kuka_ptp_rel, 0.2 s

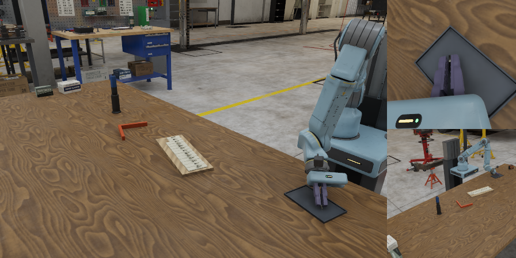R joints -26 49 -15 130 127 68 -5, 544 196 19, 60 55 -58, 68 -73 0, 6. Torso joints 455. Base. Camera 1273 510 551, -58 -71 -40, -77 63 0

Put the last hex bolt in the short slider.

PTP_REL {A1 0.70, A2 -2.14, A3 -0.27, A4 0.18, A5 -1.66, A6 -2.58, A7 2.29}
GRIP(3.7)
